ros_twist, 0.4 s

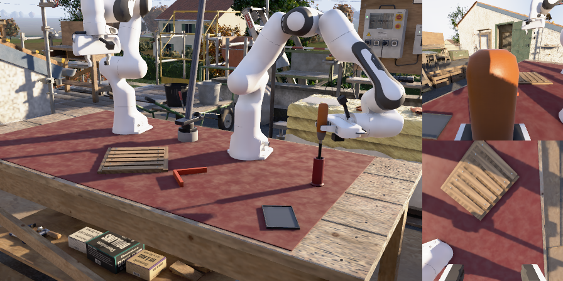R 426 -129 1161, 1 8 -100, 98 -17 0, 60. L 211 735 979, 62 -79 0, -79 -62 0, 35. Camera 1626 1195 1341, -80 -52 -28, -55 84 1

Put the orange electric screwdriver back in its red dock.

right_twist: {linear: {x: 0.000, y: 0.000, z: 0.000}, angular: {x: 0.00, y: 0.00, z: 0.00}}
right_gripper: {position: 0.060}
left_twist: {linear: {x: 0.000, y: 0.001, z: -0.115}, angular: {x: 0.00, y: 0.00, z: 0.00}}
left_gripper: {position: 0.000}
